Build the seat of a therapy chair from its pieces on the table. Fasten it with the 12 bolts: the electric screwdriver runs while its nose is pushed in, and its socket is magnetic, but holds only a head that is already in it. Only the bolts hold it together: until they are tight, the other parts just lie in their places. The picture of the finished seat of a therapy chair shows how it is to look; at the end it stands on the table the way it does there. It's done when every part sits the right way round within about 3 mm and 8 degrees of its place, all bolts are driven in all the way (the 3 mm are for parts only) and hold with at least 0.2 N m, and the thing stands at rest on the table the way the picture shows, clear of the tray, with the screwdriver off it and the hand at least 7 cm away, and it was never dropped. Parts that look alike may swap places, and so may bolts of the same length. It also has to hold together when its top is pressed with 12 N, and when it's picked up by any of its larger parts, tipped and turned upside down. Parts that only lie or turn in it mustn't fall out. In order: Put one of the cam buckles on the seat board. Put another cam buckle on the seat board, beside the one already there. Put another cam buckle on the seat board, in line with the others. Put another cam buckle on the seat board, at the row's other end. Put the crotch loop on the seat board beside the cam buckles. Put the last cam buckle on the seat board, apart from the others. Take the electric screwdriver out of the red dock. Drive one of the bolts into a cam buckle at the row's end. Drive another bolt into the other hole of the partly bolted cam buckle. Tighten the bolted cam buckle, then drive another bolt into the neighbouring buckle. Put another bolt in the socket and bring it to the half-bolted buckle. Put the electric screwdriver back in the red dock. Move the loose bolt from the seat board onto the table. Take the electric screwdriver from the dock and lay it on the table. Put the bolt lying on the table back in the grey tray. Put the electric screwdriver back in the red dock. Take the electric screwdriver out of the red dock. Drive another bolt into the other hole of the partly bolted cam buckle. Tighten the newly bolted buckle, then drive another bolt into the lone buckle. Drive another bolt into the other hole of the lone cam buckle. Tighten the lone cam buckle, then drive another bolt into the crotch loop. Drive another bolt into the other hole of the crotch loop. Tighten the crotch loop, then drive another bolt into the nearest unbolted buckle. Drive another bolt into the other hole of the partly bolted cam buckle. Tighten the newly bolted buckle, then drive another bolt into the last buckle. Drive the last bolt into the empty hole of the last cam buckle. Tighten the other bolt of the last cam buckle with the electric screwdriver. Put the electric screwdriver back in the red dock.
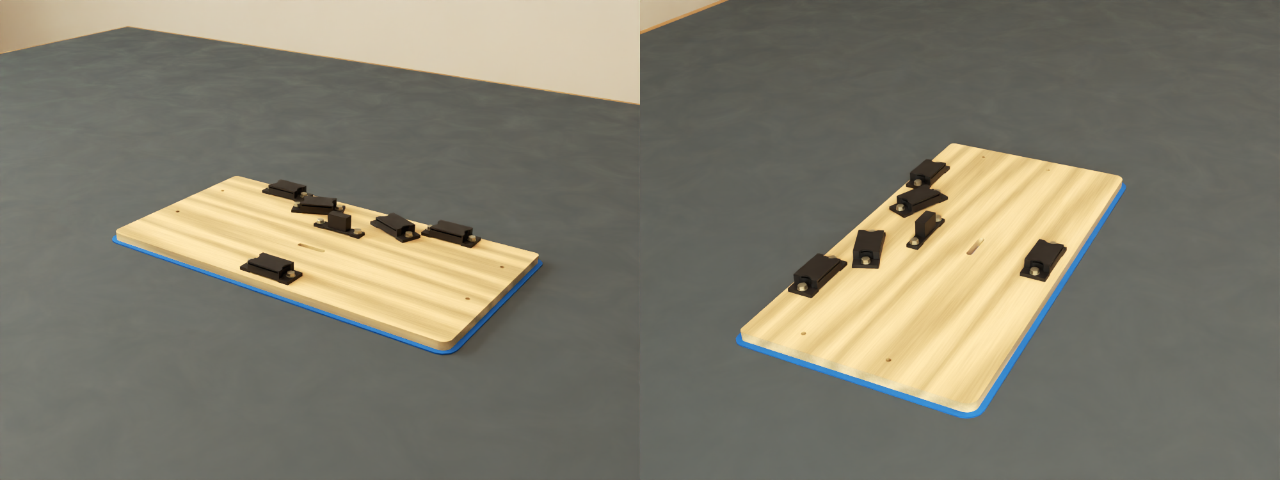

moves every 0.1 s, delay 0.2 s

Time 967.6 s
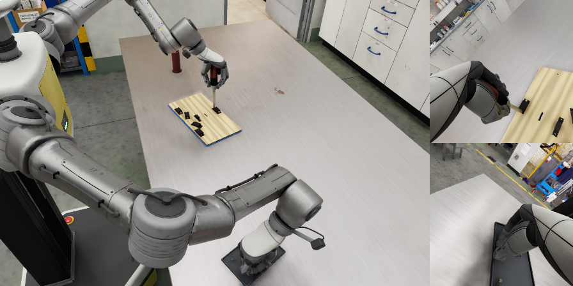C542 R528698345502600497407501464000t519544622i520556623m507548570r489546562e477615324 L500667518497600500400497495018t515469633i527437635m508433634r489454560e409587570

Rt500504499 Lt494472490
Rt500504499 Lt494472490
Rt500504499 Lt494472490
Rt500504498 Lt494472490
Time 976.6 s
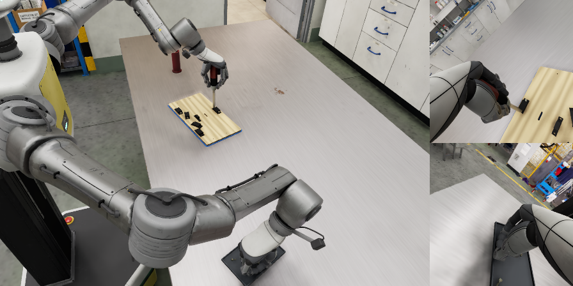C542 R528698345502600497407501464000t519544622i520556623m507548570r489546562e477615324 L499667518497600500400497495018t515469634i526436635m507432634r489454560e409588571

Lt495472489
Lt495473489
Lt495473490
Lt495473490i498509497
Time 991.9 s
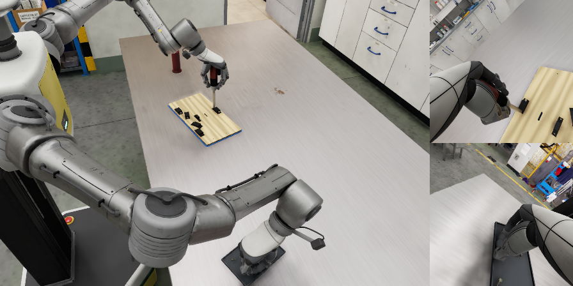C542 R528698345502600497407501464000t519545622i520556623m507548570r489546562e477615324 L499667518497600500400496495023t515472633i527434635m506431634r489454560e409588571

Rt500503499 L499500501m500498500
Rt500504499 L499500502502500500500i499496500r500502504e504497497
Rt500504499 L499500502503500500500t500499501i499495500m501500501r500503507
Rt500504499 Lm501499501r501503507
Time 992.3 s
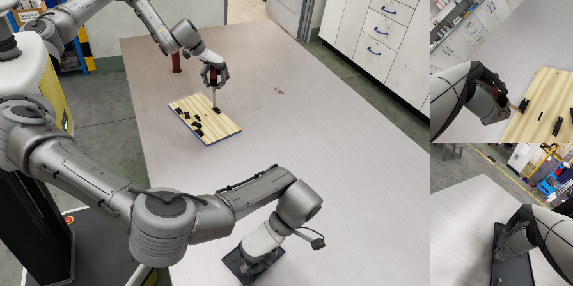C542 R528698345502600497407501464000t519544622i520556623m507548570r489546562e477615324 L499668519496600501400496495027t515473633i527431635m506428634r489454561e410587571

Rt500503499 L499499500501500500500r500501506
Rt500503499 Li499500500r500500505
Rt500503499 Lt501496500i500504500m500504500
Rt500504499 Lt501494500m500505500
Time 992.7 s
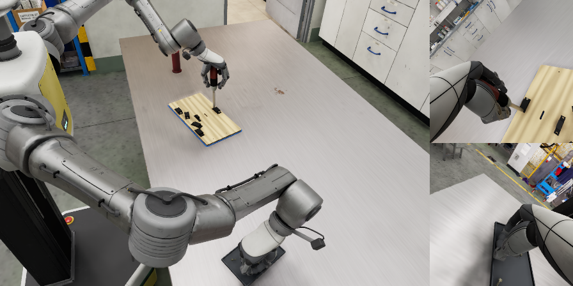C542 R528698345502600497407501464000t519544622i520556623m507548570r489546562e477615324 L499667519496600503400496495029t515473634i526427635m507427635r489457569e410587570

Rt500504499 Lt500499500i500504500m500505500
Rt500504499 Li500504500m500505500
Rt500503499 Li500505500m500500499
Rt500503499 Lt500496499i500501500m500501499
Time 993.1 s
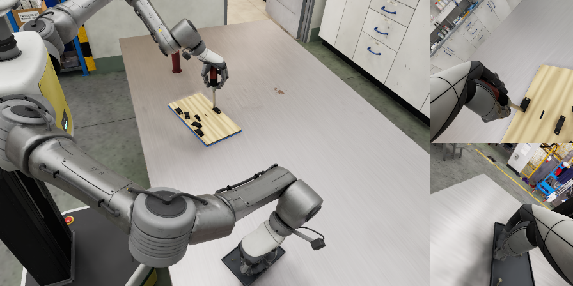C542 R528698345502600497407501464000t519545622i520556623m507548570r489546562e477615324 L499667519496600503400496495024t515472635i526431635m507432636r489457571e410586570

Rt500503499 Lt502483496i499504498m500506498r500500498
Rt500504499 Lt503472491i498510496m499512496r500500497
Rt500504499 Lt504467488i498514495m499515494r500500497
Rt500504499 Lt503469488r500500497
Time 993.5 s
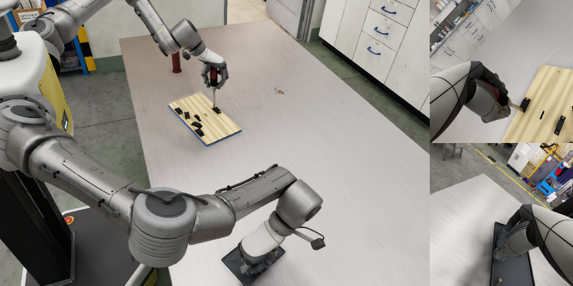C542 R528698345502600497407501464000t519544622i520556623m507548570r489546562e477615324 L499667519496600503400496495021t515470634i526433635m507433635r489457570e410587570

Rt500503499 L499501501t503469488i497514495r500500497
Rt500503499 L499502500t503469488i497514495r500500497
Rt500504499 L499504500t503469488r500499497
Rt500504499 L500505501t503469488r500499497
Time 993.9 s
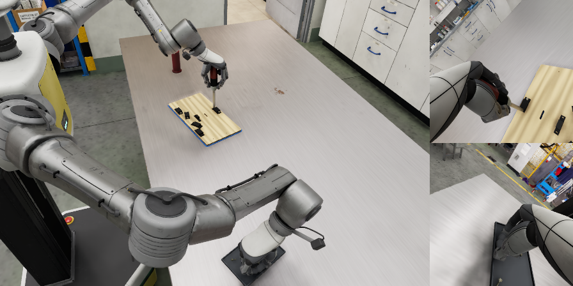C542 R528698345502600497407501464000t519544622i520556623m507548570r489546562e477615324 L499668519496600503400496495020t515469634i525433635m506433635r489457566e410587570

Rt500504499 Lt503469488r500499497
Rt500504499 L499504501t503469489r500499497
Rt499504499 Lt503469488
Rt499504499 Lt503469488r500499498
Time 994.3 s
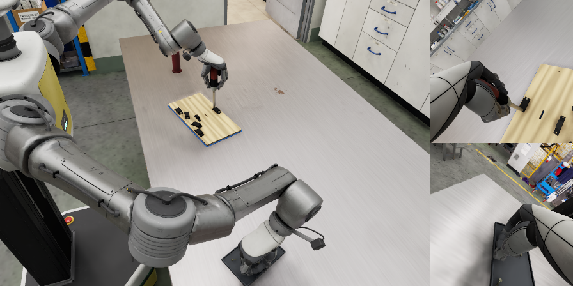C542 R528698345502600497407501464000t519545622i520556623m507548570r489546562e478615324 L499668519496600503400496494019t515469634i525433635m506434635r489455562e410587570

Rt499504499 Lt503469488r500498499
Rt499503499 Lt502469488
Rt499504499 Lt502469488
Rt499504499 Lt502469488
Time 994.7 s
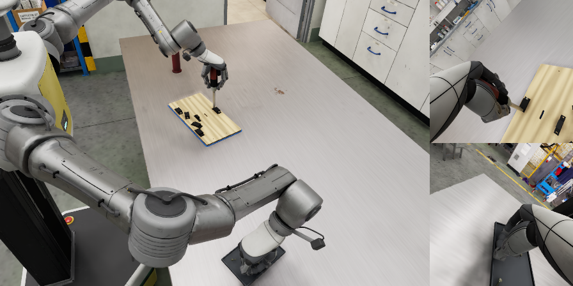C542 R528698345502600497407501464000t519545622i520556623m507548570r489546562e478615324 L499668519496600503400496495019t515469634i526433635m506434635r489453560e410587570

Rt499504499 L499501500t502469488
Rt499504499 L499499500t502469488
Rt499503499 L499498500t502469488
Rt499503499 L499499500t502469488
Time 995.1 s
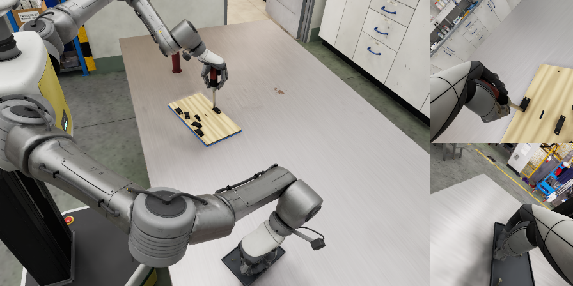C542 R528698345502600497407501464000t519545622i520556623m507548570r489546562e478615324 L499668519496600503400496495019t515469634i526433635m506434635r489453560e410587570

Rt499503499 L499499500t502469488
Rt499504499 Lt502469488
Rt499504499 Lt502469488
Rt499504499 Lt502469488
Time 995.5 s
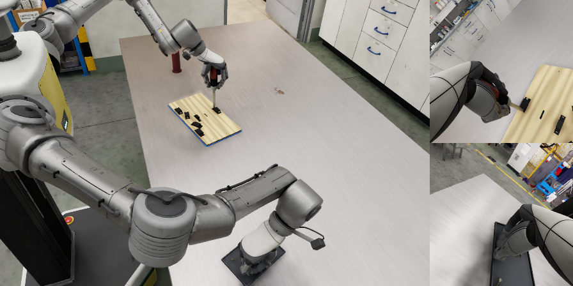C542 R528698345502600497407501464000t519545622i520556623m507548570r489546562e477615324 L499668519496600503400496495019t515469634i526433635m506434635r489453560e410587570

Rt499503499 Lt501469488
Rt499503499 Lt501469488
Rt499503499 Lt501469488
Rt499504499 Lt501469488
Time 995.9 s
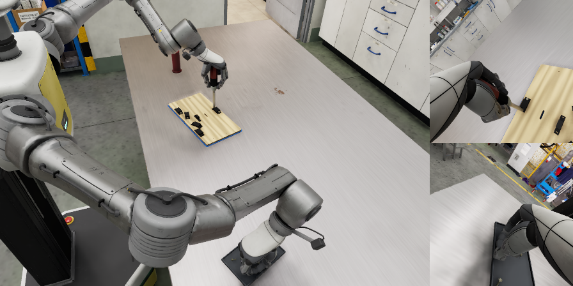C542 R528698345502600497407501464000t519545622i520556623m507548570r489546562e477615324 L499668519496600503400496495019t515469634i526433635m506434635r489453560e410587570

Rt499504499 L499494500t501469488
Rt499503499 L499482501t501469488
Rt499503499 L499478502t501469488
Rt499503499 L500486503t501469488
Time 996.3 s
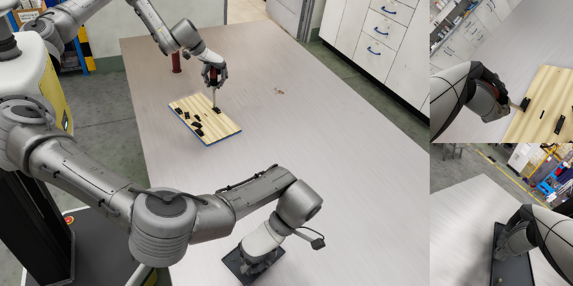C542 R528698345502600496407501464000t519545622i520557623m507548570r489546562e477614324 L499665519496600503400496495019t515469634i526433635m506434635r489453560e409585570

Rt499503499 L501494504t501469488
Rt499504499 Lt501469489
Rt499504499 Lt501469489
Rt499503499 Lt500469488
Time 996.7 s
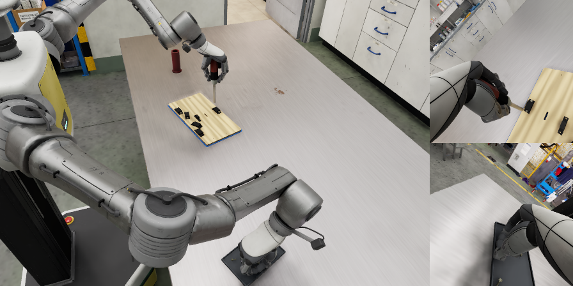C542 R528698345502600497407501464000t519545622i520556623m507548570r489546562e477615324 L500661521496600503400496495019t515469634i526433635m506434635r489453560e408583570

Rt499503499 Lt500469488
Rt499503499 Lt500469488
Rt499503499 Lt500469488
Rt499503499 Lt500469488
Rt499504499 Lt500469488
Rt499504499 Lt500469488
Rt499504499 Lt500469488
Rt499503499 Lt500469488
Rt499503499 Lt500469488
Rt499503499 Lt500469488
Rt499503499 Lt499469488
Rt499504499 Lt499469488
Rt499504499 Lt499469488
Rt499503499 Lt499469488
Rt499503499 Lt499469488
Rt499503499 Lt499469488
Rt499503499 Lt499469488
Rt499504499 Lt499469488
Rt499504499 Lt499469488
Rt499504499 Lt499469488
Rt499503499 Lt499469488
Rt499503499 Lt499469488
Rt499503499 Lt498469488
Rt499503499 Lt498469488
Rt499504499 Lt498469488
Rt499504499 Lt498469488
Rt499503499 Lt498469488
Rt499503499 Lt498469488
Rt499503499 Lt498469488
Rt499504499 Lt498469488
Rt499504499 Lt498469488
Rt499503499 Lt498469488
Rt498503499 Lt498469488
Rt498503499 Lt497469488
Rt498504499 Lt497469488
Rt498504499 Lt497469488
Rt498504499 Lt497469488
Rt498503499 Lt497469488
Rt498503498 Lt497469488
Rt498503498 Lt497469488i497515494
Rt498504499 Lt497470488
Rt498504499 Lt497469488
Rt498504499 Lt497469488
Rt498504499 Lt497469488
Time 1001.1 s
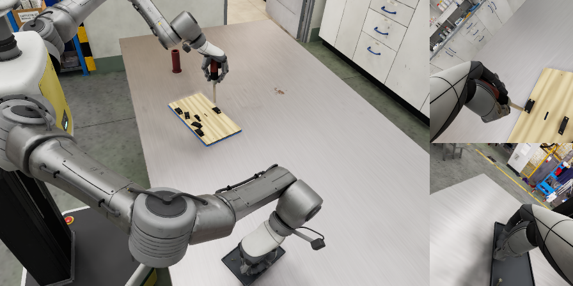C542 R528698345502600497407501464000t519544622i520556623m507548570r489546562e477615324 L500661521496600503400496495020t515469634i525433635m506434635r489453560e408583570

Rt498504499 Lt496469488
Rt498504499 Lt496469488
Rt498504499 Lt496469488
Rt498504499 Lt496469488
Rt498504499 Lt496469488
Rt498504499 Lt496470488
Rt498504499 Lt496470488
Rt498503499 Lt496469488
Rt498503498 L500497498t496469489i498515495
Rt498503498 L502493494t495469489
Rt498504499 L506490488t495469489
Rt498504499 L509490480t495469488e518493486
Rt498504499 L510493479501500500500t495469488
